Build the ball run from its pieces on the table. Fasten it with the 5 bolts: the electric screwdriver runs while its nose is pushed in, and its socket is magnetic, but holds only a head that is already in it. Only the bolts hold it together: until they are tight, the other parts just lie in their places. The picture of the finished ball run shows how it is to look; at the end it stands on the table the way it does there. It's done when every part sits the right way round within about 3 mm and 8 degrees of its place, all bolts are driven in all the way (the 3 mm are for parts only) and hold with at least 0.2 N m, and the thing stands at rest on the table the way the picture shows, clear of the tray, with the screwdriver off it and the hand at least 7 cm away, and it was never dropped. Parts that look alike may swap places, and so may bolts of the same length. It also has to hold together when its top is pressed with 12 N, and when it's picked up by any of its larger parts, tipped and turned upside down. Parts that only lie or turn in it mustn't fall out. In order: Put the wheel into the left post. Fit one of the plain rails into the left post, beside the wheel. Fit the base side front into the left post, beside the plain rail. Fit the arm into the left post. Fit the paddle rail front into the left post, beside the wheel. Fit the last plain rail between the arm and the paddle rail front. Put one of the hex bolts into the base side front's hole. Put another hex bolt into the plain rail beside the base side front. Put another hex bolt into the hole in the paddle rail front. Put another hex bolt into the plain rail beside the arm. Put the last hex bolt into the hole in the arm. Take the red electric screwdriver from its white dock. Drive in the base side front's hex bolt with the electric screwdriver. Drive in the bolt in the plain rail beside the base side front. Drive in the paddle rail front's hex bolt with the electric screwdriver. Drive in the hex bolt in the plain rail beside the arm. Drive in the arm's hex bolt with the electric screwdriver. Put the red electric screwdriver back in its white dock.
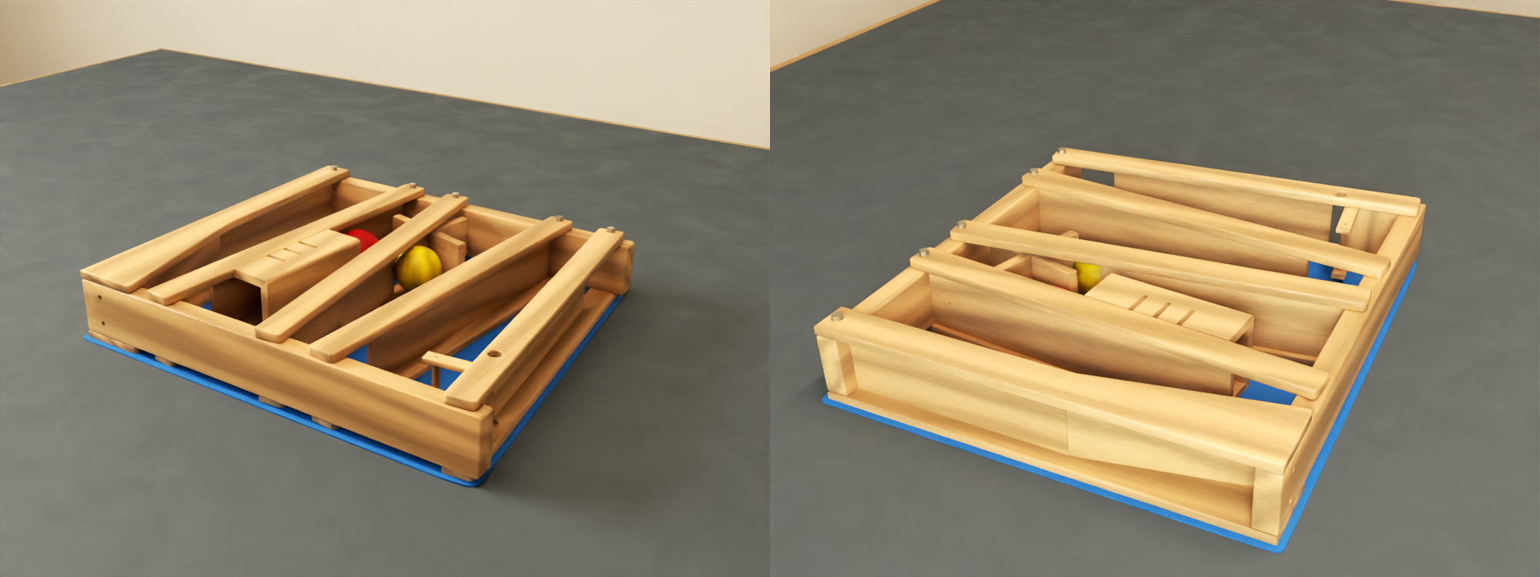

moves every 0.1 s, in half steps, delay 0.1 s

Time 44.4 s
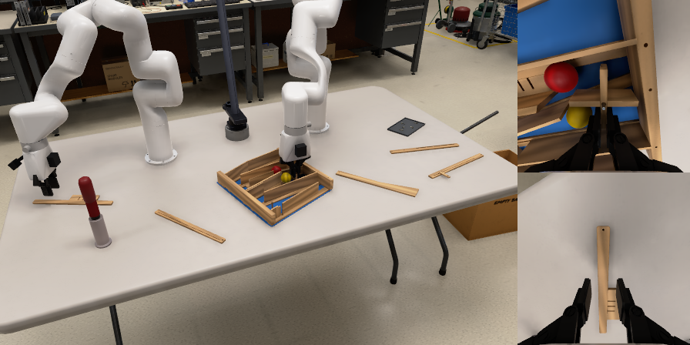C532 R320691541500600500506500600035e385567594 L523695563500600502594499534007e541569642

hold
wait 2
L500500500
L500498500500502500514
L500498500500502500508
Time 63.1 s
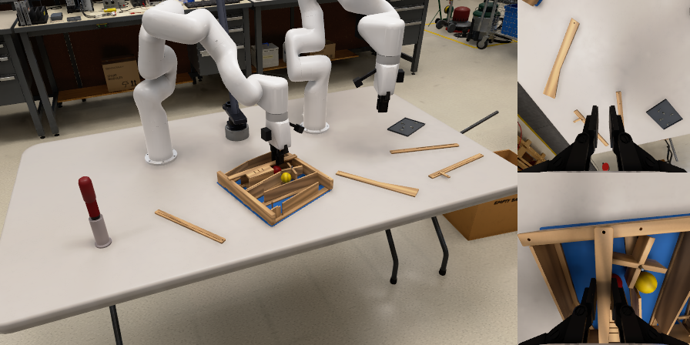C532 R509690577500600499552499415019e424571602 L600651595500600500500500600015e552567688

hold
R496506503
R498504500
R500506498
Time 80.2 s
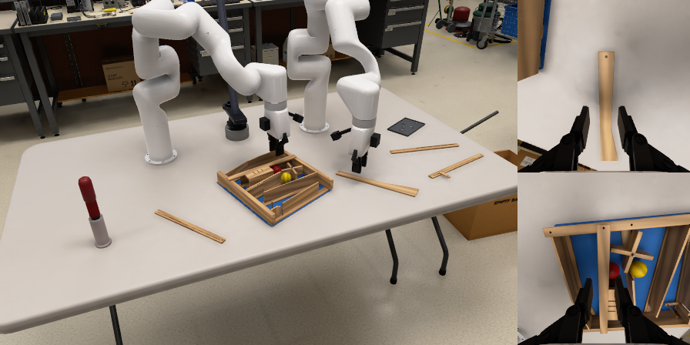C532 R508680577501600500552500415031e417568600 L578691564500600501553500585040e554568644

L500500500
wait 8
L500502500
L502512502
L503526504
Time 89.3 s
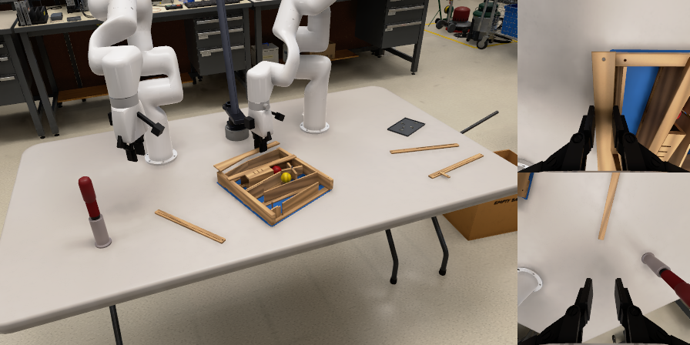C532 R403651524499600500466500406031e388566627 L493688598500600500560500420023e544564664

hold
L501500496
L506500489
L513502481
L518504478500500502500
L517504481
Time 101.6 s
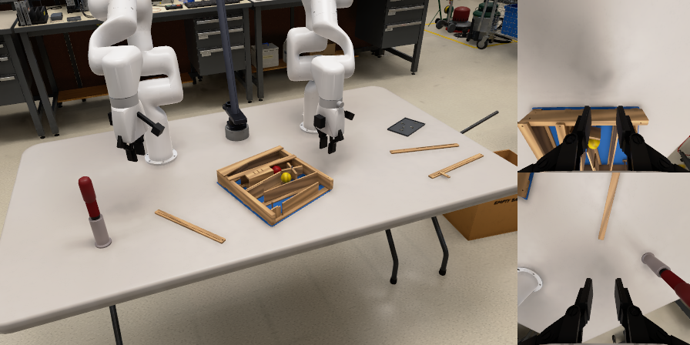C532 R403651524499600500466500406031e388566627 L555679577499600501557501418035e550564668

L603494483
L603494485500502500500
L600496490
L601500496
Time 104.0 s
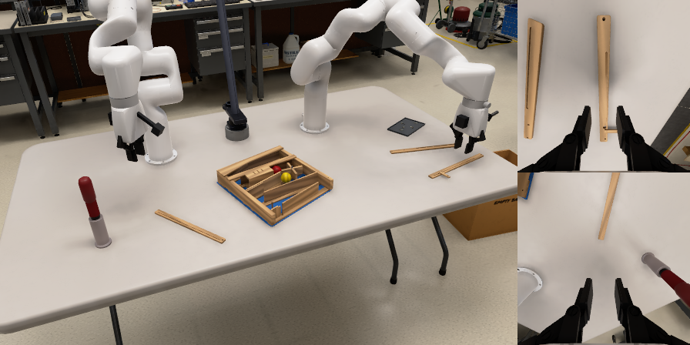C532 R403651524499600500466500406031e388566627 L673687583500600499551500414035e587584632

L498520500
hold
L500502498500500500500
hold
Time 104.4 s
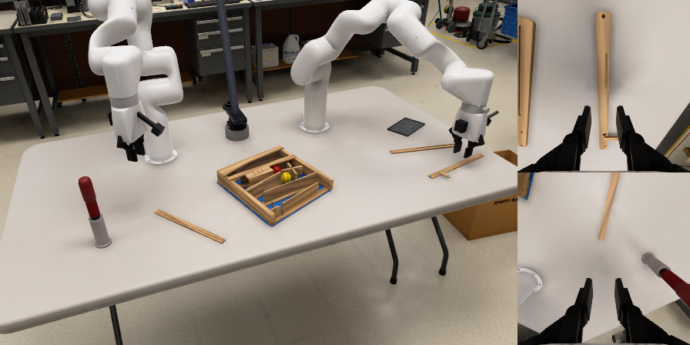C532 R403651524499600500466500406031e388566627 L673691584500600499551499414035e588586631

hold
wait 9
L500502500
L502514502
L503528504
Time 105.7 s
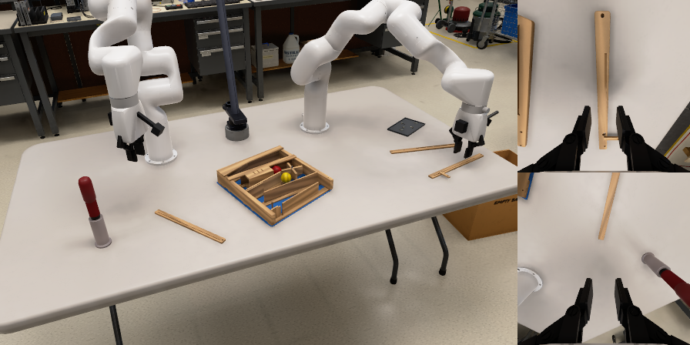C532 R403651524499600500466500406031e388566627 L673691583500600499551499414035e588586631

L501542504
L502544502
L502538502
L502524502
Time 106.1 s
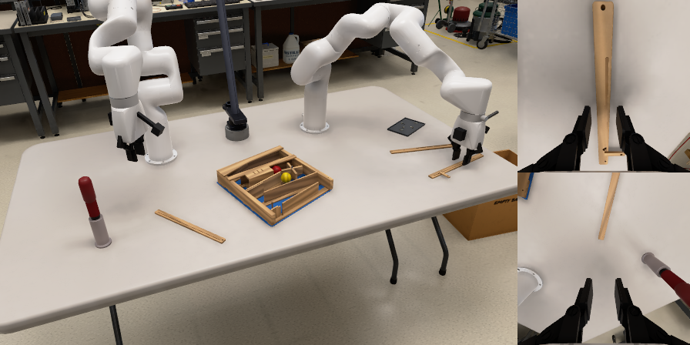C532 R403651524499600500466500406031e388566627 L674700584500600500552500414035e591589629

L502512500
L500508500
hold
hold
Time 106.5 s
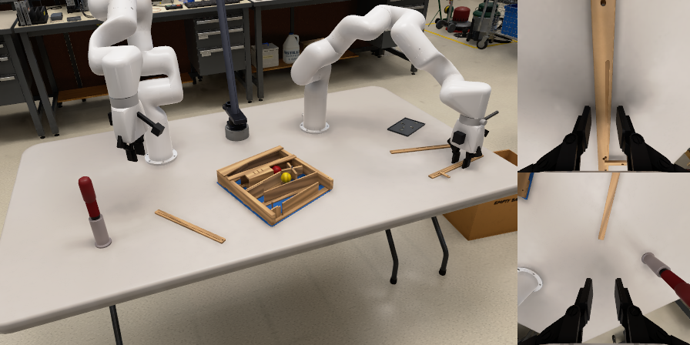C532 R403651524499600500466500406031e388566627 L674702584500600499552499414035e592590629

hold
hold
hold
L498502500
hold
L498504500
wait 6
L500502500500500500473
hold
hold
L500502500
hold
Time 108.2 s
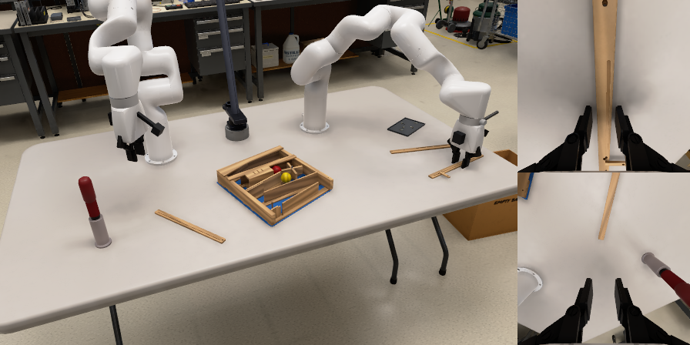C532 R403651524499600500466500406031e388566627 L674702584500600500552500414027e592590628

hold
hold
hold
L500500498
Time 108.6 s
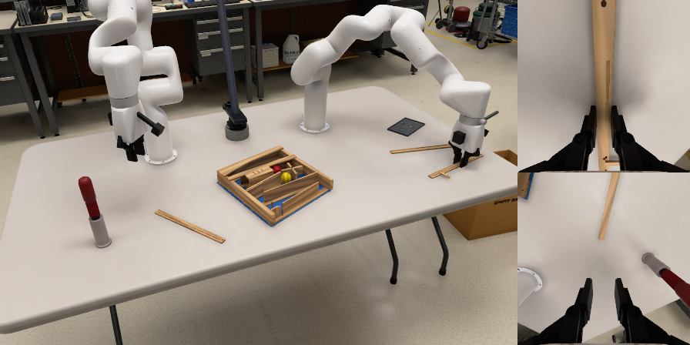C532 R403651524499600500466500406031e388566627 L674702584500600500552500414019e592590629

L500494498
L499482496
L500462498
L500452500
L500460502
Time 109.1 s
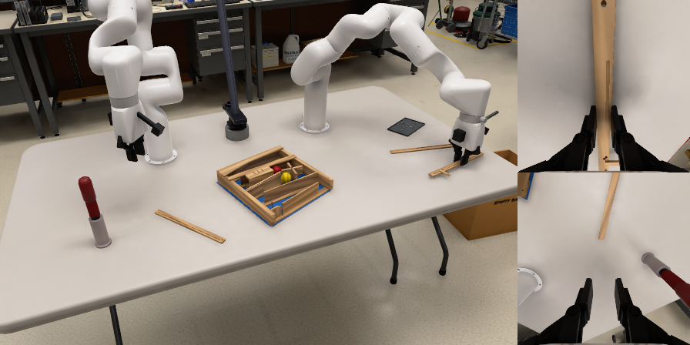C532 R403651524499600500466500406031e388566627 L674698584500600499551499414019e590589629

L500478500
hold
L502494498
L500498500
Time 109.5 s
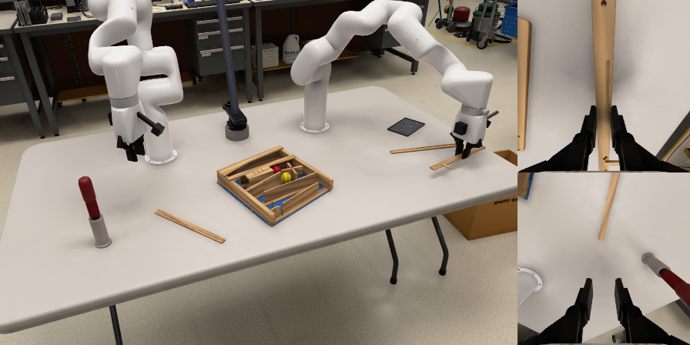C532 R403651524499600500466500406031e388566627 L674693584501600499551499414019e589586631

hold
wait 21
R502500500500504500504 L500498500
R510500500501510504500 L500490500
R520500500506520511500 L500478500
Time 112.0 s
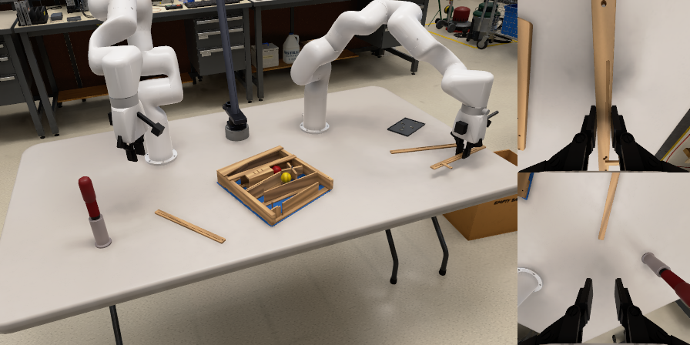C532 R403651524499600500466500406031e388566627 L674692584500600500551499414019e589586631

R539500503512534520500 L498462500502502500500
R556502504519550527500 L491454498502508498500
R572502505527564534500 L473444489503518493500
R576504504533572535500 L456442484506528489500
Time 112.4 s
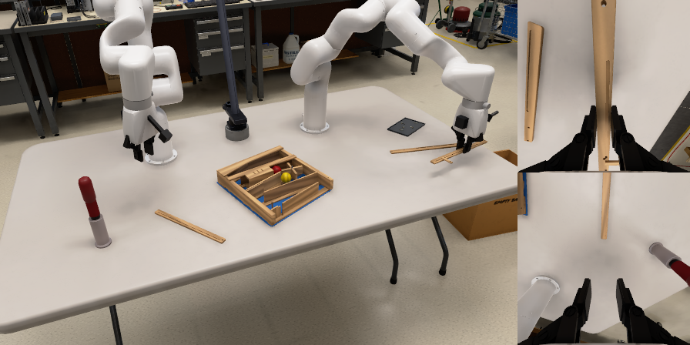C532 R411651524488599509444501417035e392564620 L673685584501600500549499413019e586583632

R583502507540576531500 L438446471509542482500
R583504509546576526500 L428450464508550478500
R583504511548576520500 L419456460505554475500
R588506512551576513500 L420454462503556473500
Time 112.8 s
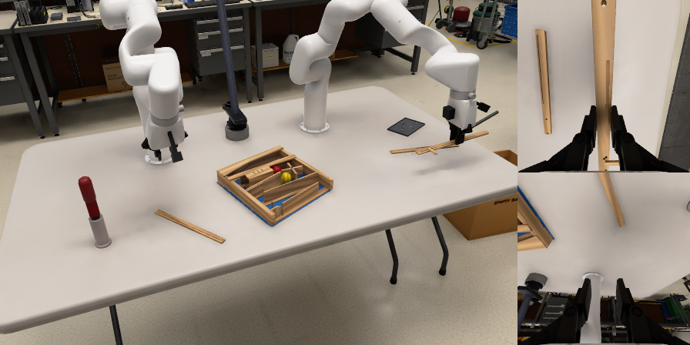C532 R427651526481588543410501457035e402566594 L661674578513599502524499403019e575575638

R587504510552576505500 L417454460501556473500
R590504512553576498500 L417454460499556474500
R594504511551578491500 L412456461495558474500
R596506511550576485500 L406466466491558475500
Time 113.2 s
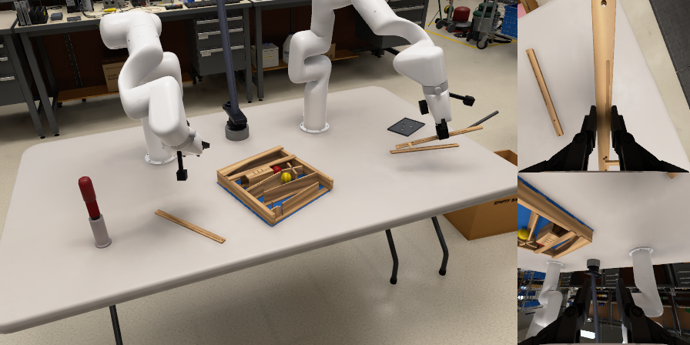C532 R445652529509566574401501511035e407575574 L644664570532594493483499402019e563567649

R596504511547578477500 L402476467487558476500
R598504512544578472500 L397482462485560476500
R594498515536580465500 L395482460482562477500
R593496519532578462500 L393478459480564477500
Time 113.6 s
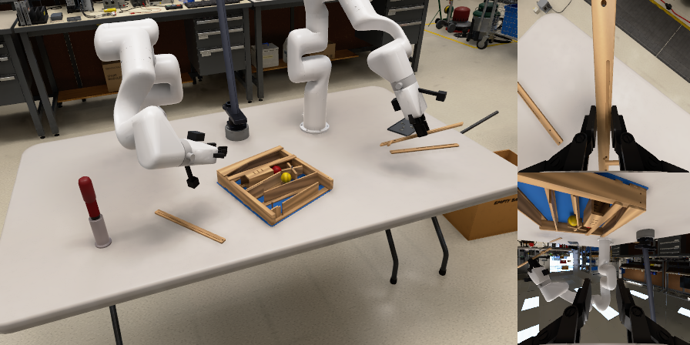C532 R465653532557536574420501560035e405577572 L624659563542586470443499418019e556564663

R581496518524568465500 L398478464476562482500
R572498517519556472500 L398478468475562486500
R562498515511538482500 L408478474476558490500e476500490
R553498513506524489500 L411476480476554492500e471500477
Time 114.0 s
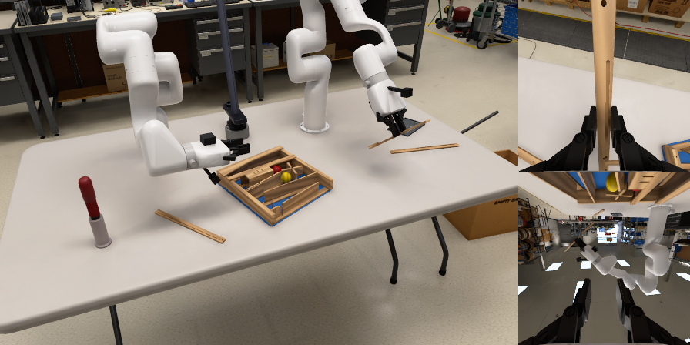C532 R483653536590506544456500590035e403572578 L602654555533573440413500451019e552564670

R543500510 L412476484477554494500
R537500513500506498500 L404468485473558497500
R525498505 L399466482471560499500
R515498503 L399462482468562502500
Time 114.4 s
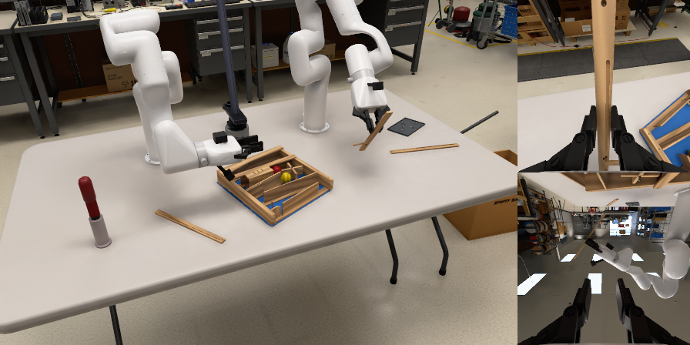C532 R493652539594500535465500594035e405572581 L582648552508560420401500489019e548564667

R506500501 L401464480469562506500
L403466479471562509500
L399464480472562513500
L397460484472564515500
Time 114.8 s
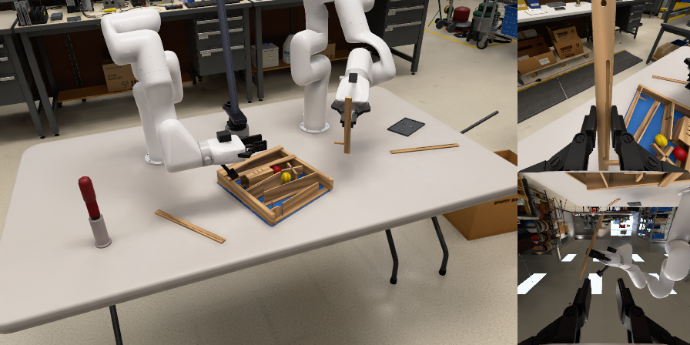C532 R495652539594501534466500594035e406572581 L560641549470542414406500533019e557565658

L397460491473564519500
L400464496475564521500
L400466500478564524500e557550414
L404466499482560524500
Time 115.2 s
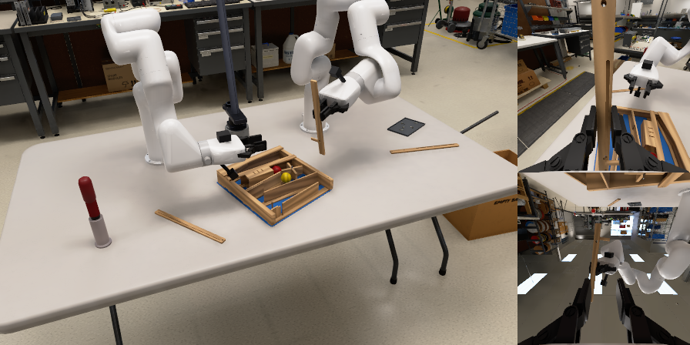C532 R495652539594501534466500594035e406572581 L538633548430521432430499572019e569571642

L408470495486552523500
L418476485491538518500
L432486482494524511500
L448492483497512505500
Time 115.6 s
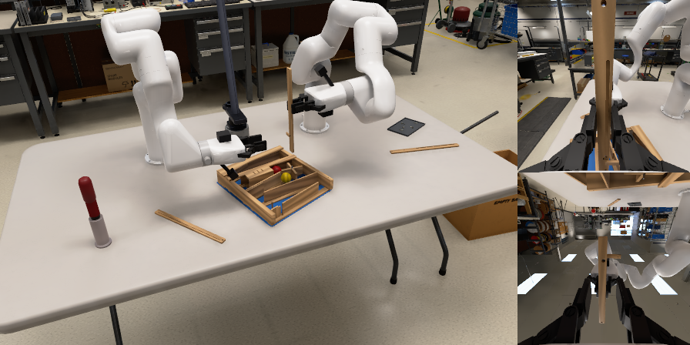C532 R495652539594501534466500594035e406572581 L518627547408503461461499592019e575581627

L469498487
R500500500 L482500491
L491502496
hold
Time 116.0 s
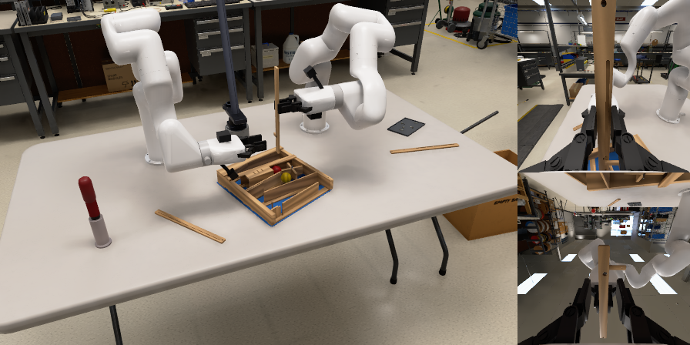C532 R495652539594501534466500594035e406572581 L510626545406500467467500594019e573584623

hold
hold
hold
hold
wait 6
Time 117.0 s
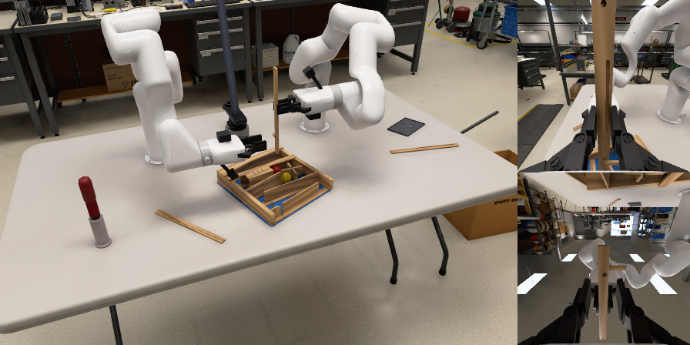C532 R495652539594501534466500594035e406572581 L510626544406500466466500594019e573584623

R504500501
R515500503502500498500
R528502509
R537502512
R539500513
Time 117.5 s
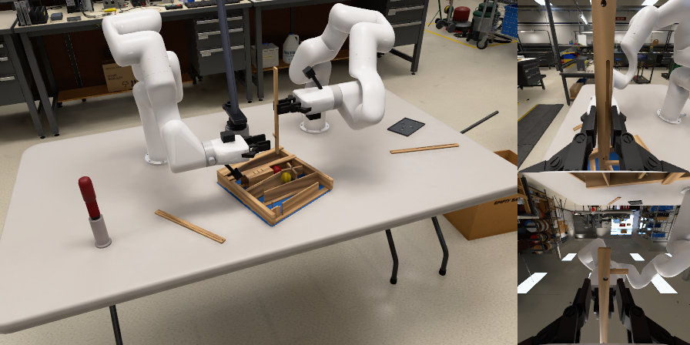C532 R499653540594499534466500594035e407572580 L510626544406500466466500594019e573584623

R535502512502502500500
R524502510
R514500508
hold
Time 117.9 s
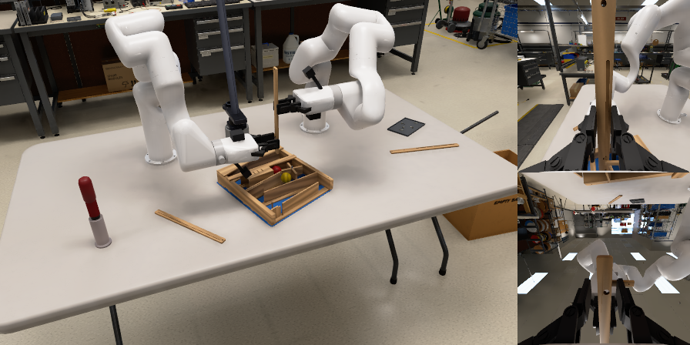C532 R505653543594499534466499594035e409573580 L510626544406500466466500594019e573584623

hold
R500500500 L500500498
hold
hold
hold
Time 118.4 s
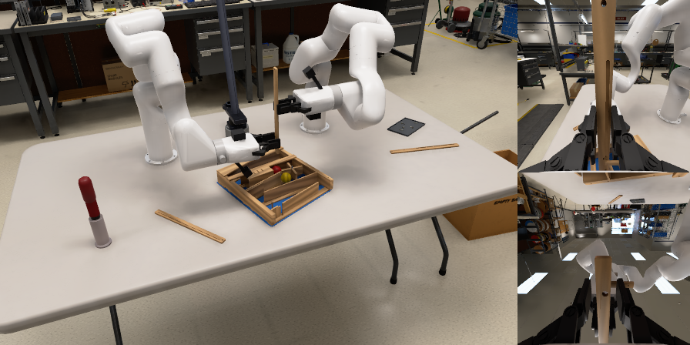C532 R505653543594499533467499594035e409572580 L510626544406501466466500594019e573584623

hold
R502500502
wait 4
R500500500500500500474
hold
hold
hold
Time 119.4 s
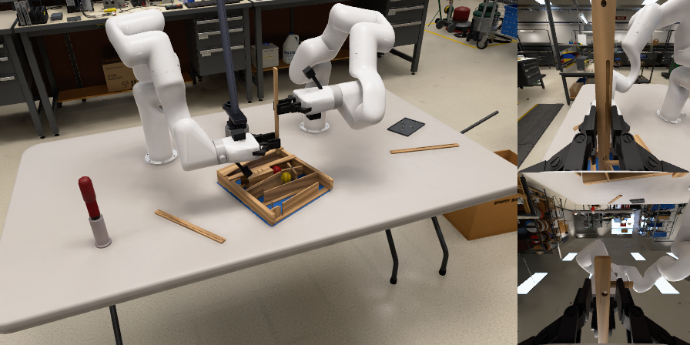C532 R505653543594499533467499594031e409572580 L510626544406501466466500594019e573584623

hold
hold
hold
hold
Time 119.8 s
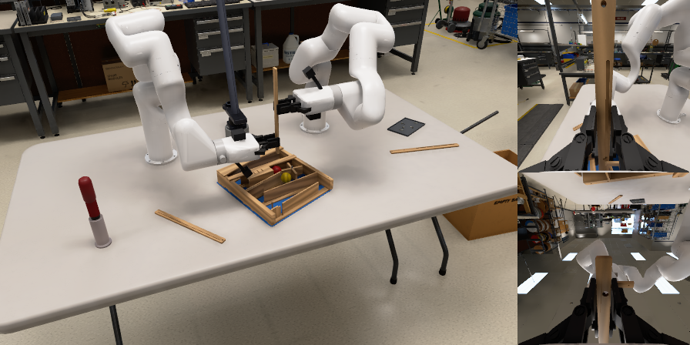C532 R505653543594499533467499594019e409572580 L510626544406501466466499594019e573584623

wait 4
L500500500498500500516
hold
hold
hold
L500500500500500500500
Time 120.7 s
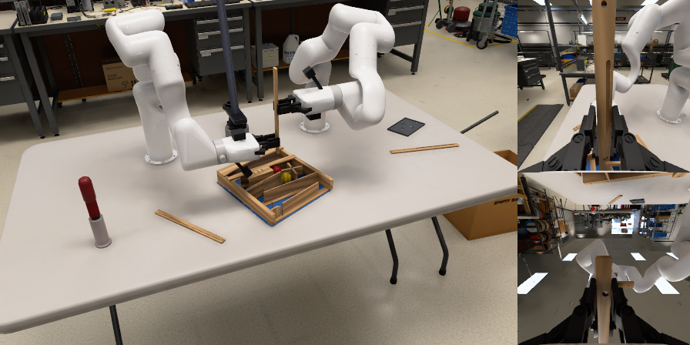C532 R506653543594499533467499594019e409572580 L510626544406500466466500594026e573584622

hold
L502500502
L509500502
L522500508
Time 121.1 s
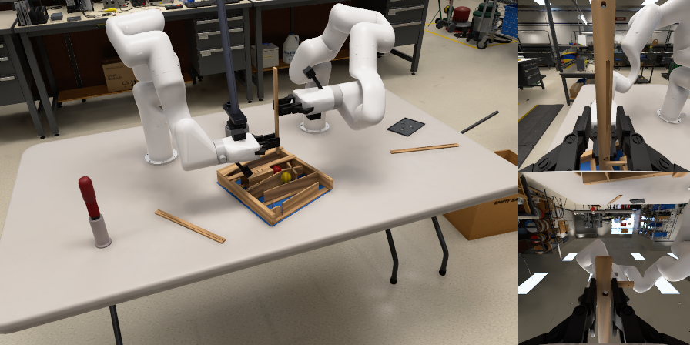C532 R505653543594499533467499594019e409572580 L510626545406500467467500594035e573584623

L541502515
L561502521
L576498525
L573494523
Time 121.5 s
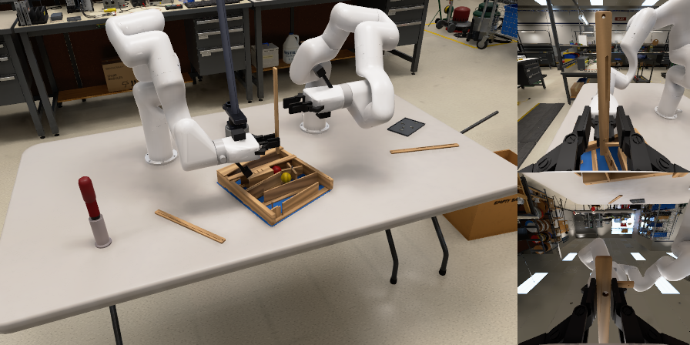C532 R505653543594499533467499594019e409572580 L520626548406500466466500594035e576583624

L552496517
L530500511
hold
hold
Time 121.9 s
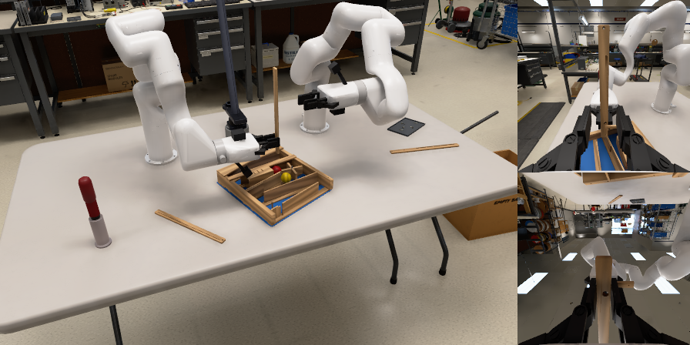C532 R505653543594499533467499594019e409572580 L530625551406500466466500594035e578583627

L498498500
hold
hold
hold
hold
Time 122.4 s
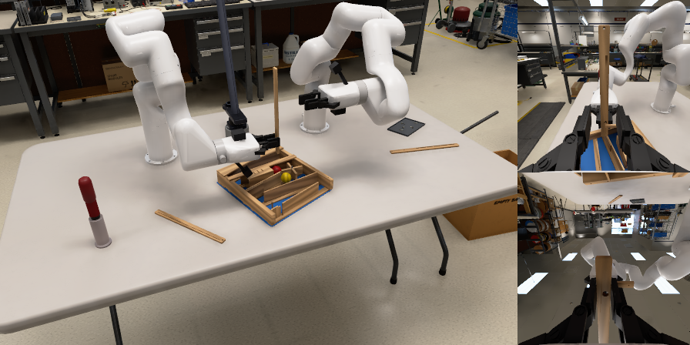C532 R505653543594499533467499594019e409572580 L530625551406500466466500594035e579583627

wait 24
L507502495497496496500
L517504485492492491500
L537508469487482482500
L550512454480474471500
R501504496497498507500 L564514439477466462500
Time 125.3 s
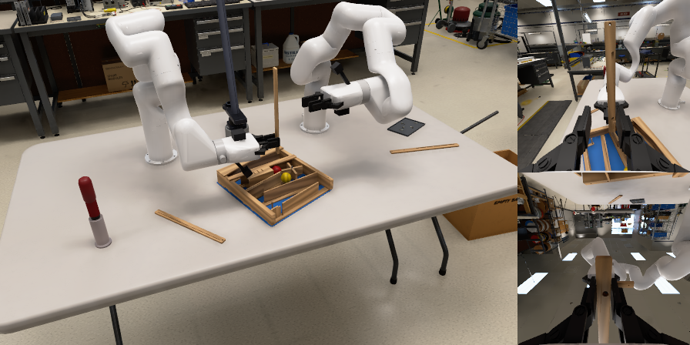C532 R506653543594499533467499594019e409572580 L534626548408504460461507592035e579582628

R504512491495494515500 L573516432474462456500
R507520480487490531500 L581514430477462453500
R505532473482486546500 L585512433479462453500
R505538460473482562500 L591506444481464453500
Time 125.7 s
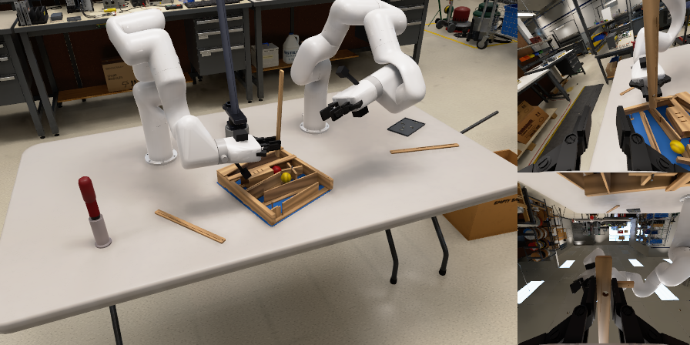C532 R506656541592511537463499593019e410572581 L548630534425521437446536576035e578579632

R504548457466480571500 L598506458485466454500
R507546450461478574500 L606500466488468455500
R508546446457478577500 L611500473490468457500
R508546446455480573500 L612500479494470456500
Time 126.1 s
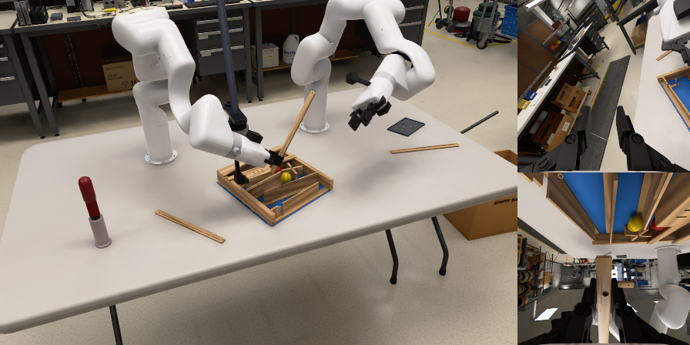C532 R507665532570559541450499587019e414573582 L568630524451532419447563557035e576575637

R508550444452480572500 L606500480496470456500
R506552446451480566500 L601498485499472460500
R507548450454480561500 L601496498499472462500
R503550459462484548500 L603486509501474463500
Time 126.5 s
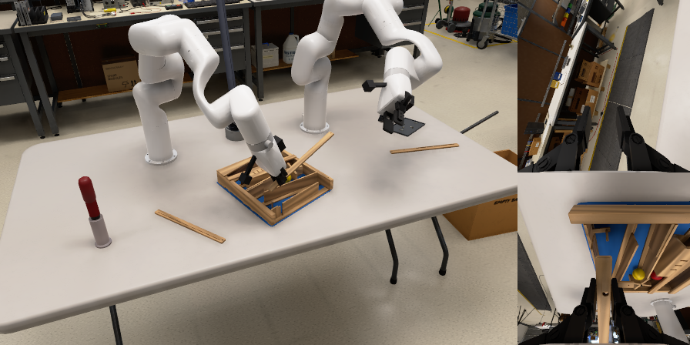C532 R509675520525594522438498579019e426579580 L591631520480540410458579545035e574573641

R500552467472488534500 L604486522504474465500
R496550478483494519500 L606480525506474464500
R498542490492498510500 L606486523508474466500
R498530498 L604484522508476468500
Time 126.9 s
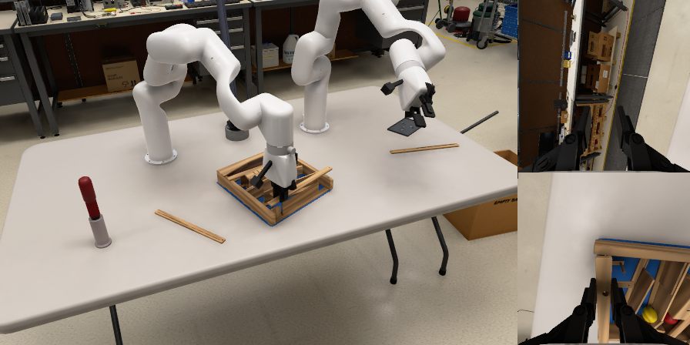C532 R509684513499600502432498573019e436586579 L613628523508543410473588540035e571570646

R499518504 L607482527511476470500
R498506502 L600480534513476471500
L595478541513476473500
L589478551514478477500
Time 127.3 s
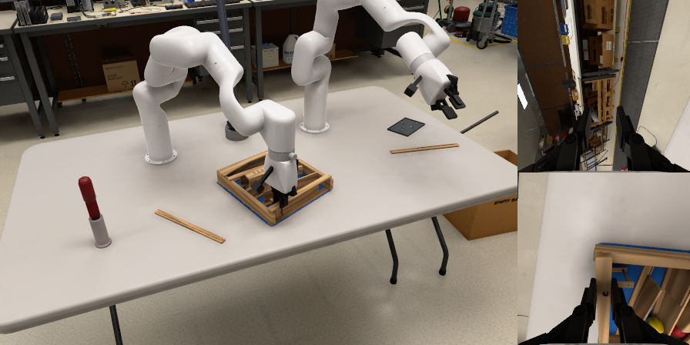C532 R509688512498600501432498573019e438587579 L635624529533545417486589543035e569569649

L586476557514478479500e498494525
L582476556515480481500e504494534
L565482545514484485500e508496531
L559490542512486490500
